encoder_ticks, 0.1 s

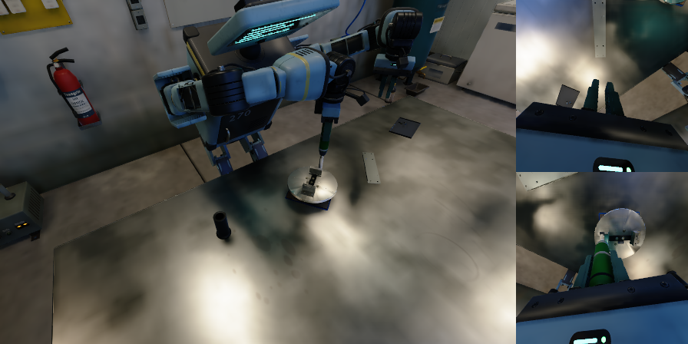R joints 144 -3 -94 86 112 -87 42, 422 102 212, 0 0 -100, 72 -69 0, 29. L joints 154 72 -96 116 -70 108 -10, 409 372 266, 0 0 -100, -83 -56 0, 13. Torso joints 334. Base. Camera 893 -411 674, -65 35 -68, 52 85 -5
3684,2013,983,3030,3326,1059,2526,29,3801,2872,957,3365,1251,3274,1931,13,334,0,0,2048

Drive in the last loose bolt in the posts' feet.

3704,2020,992,3037,3344,1049,2529,0,3800,2873,956,3365,1250,3273,1931,13,334,0,0,2048
